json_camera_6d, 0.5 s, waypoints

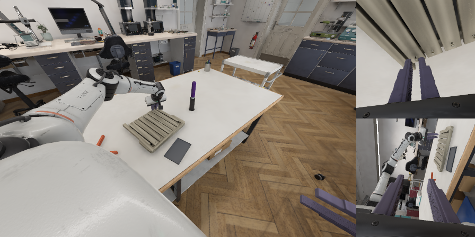R 364 215 318, -78 -42 46, 0 74 67, 46. L -179 -79 879, -27 32 91, -86 35 -38, 13. Base. Head 38 42. Camera 1353, 0 -74 -67
{"right": {"position": [0.364, 0.215, 0.318], "rotation": [0.620, -0.531, 0.578, 0.004, 0.739, 0.674], "gripper": 0.046}, "left": {"position": [-0.179, -0.079, 0.879], "rotation": [0.434, 0.884, -0.177, -0.859, 0.346, -0.377], "gripper": 0.013}, "base": [0.000, 0.000, 0.000], "head": [0.670, 0.736]}

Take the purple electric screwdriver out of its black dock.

{"right": {"position": [0.364, 0.216, 0.318], "rotation": [0.620, -0.531, 0.578, 0.004, 0.739, 0.674], "gripper": 0.046}, "left": {"position": [-0.212, -0.091, 0.682], "rotation": [0.033, 0.846, -0.532, -0.999, 0.024, -0.024], "gripper": 0.064}, "base": [0.000, 0.000, 0.000], "head": [0.673, 0.736]}
